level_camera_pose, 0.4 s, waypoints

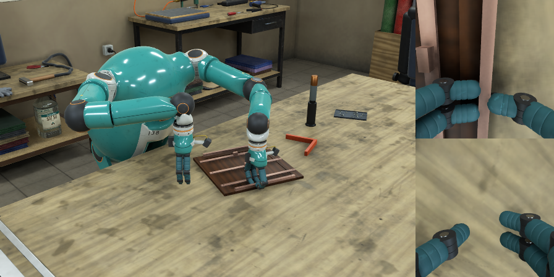R -78 693 1266, 0 100 0, -5 0 -100, 29, tips 0 -24 145, 12 22 147, -12 22 147. L 158 804 1389, 1 100 1, 38 1 -93, 5, tips 0 11 128, 12 -11 130, -12 -11 130. Base. Camera 813, 0 41 91, 100 1 0
R480673566500600500495500400029t500500500i500500500m500500500 L539701597501600501538501407005t500500500i500500500m500500500 B500500500

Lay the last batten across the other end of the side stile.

L539701597501600501538501407000t500497499i500502499m500502499
